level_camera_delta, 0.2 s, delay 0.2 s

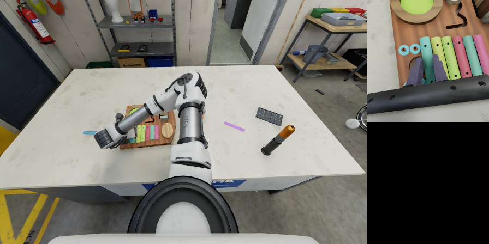R -276 613 406, 6 78 63, 98 -17 12, 21. Base. Head 0 52. Camera 656, 0 79 62, 100 0 0

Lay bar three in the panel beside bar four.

R500503501500500500495 E500500
